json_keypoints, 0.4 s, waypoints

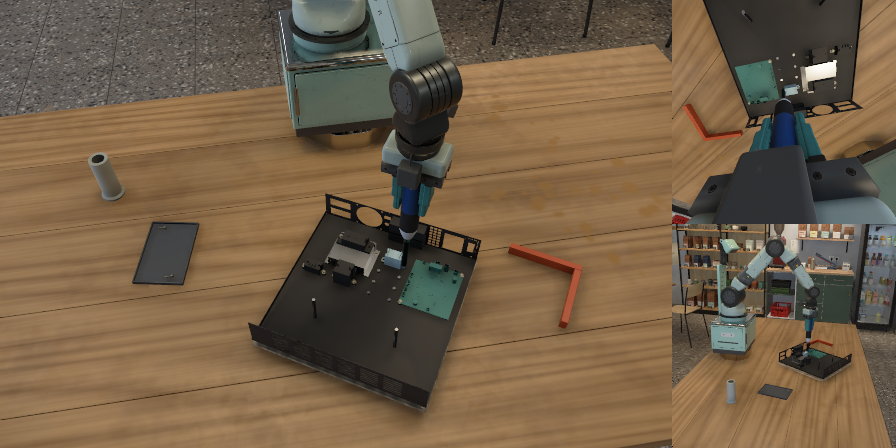R 444 37 198, -1 0 -100, -53 -85 1, 32. Camera 1050 -164 892, -64 8 -76, 15 99 -2
{"arm": {"points": [446.1, 36.8, 317.6, 458.2, 58.8, 197.5, 430.5, 14.9, 197.8]}}

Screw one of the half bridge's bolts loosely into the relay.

{"arm": {"points": [443.8, 35.2, 315.6, 447.6, 44.0, 195.6, 436.5, 26.3, 195.7]}}
